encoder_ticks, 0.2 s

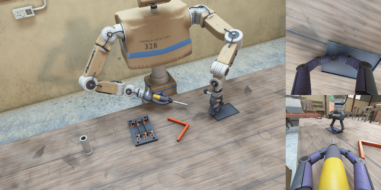R joints 31 44 -114 114 40 -4 117, 255 -42 62, 49 83 -25, 86 -50 1, 26, tips 0 -22 146, 0 21 146. L joints 80 16 -106 73 -69 -5 81, 419 188 2, 0 0 -100, -40 92 0, 12, tips 0 15 130, 0 -13 129. Torso joints 495. Base. Camera 1372 -416 1025, -78 16 -61, 29 95 -12
2404,2550,756,3347,2504,2000,3378,26,0,-22,146,0,21,146,2955,2234,846,2883,1266,1986,2969,12,0,15,130,0,-13,129,495,0,0,2048

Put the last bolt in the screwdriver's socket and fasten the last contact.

2405,2551,755,3350,2503,1998,3377,11,0,1,137,0,-12,130,2953,2231,845,2879,1266,1986,2969,11,0,13,129,0,-13,130,495,0,0,2048
